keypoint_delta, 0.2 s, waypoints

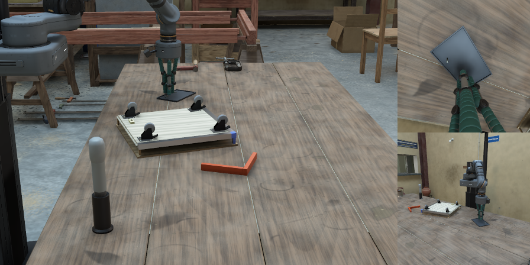R -123 621 2295, -1 100 0, 92 1 -38, 15. Base. Camera 649, 0 33 94, 100 1 0

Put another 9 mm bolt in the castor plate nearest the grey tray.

R498506498504500497496500503 B500501500
